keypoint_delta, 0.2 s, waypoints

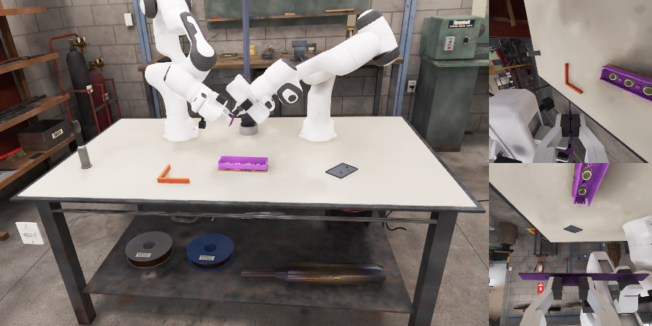R -82 428 1315, 77 63 -7, 11 -2 99, 19. L -54 430 1386, -75 65 10, 64 76 -8, 2. Camera 674, -2 43 90, 100 5 0

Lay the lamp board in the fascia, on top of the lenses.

R500500500502499518498500482 L500500500521524497479476502
